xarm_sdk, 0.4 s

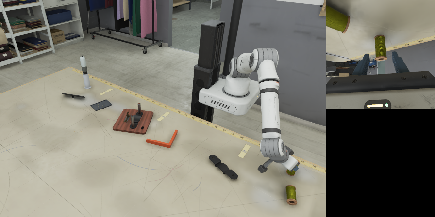R 474 -420 83, 30 64 -71, -90 43 0, 53. Base. Camera 473 -1322 844, -49 67 -55, 80 60 0
arm.set_servo_cartesian([473.8, -420.5, 83.4, -179.6, 44.8, -115.1])
arm.set_gripper_position(413)
base.move(0.0, 0.0, 0.0)

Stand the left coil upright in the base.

arm.set_servo_cartesian([477.9, -412.7, 74.7, -179.6, 44.8, -115.1])
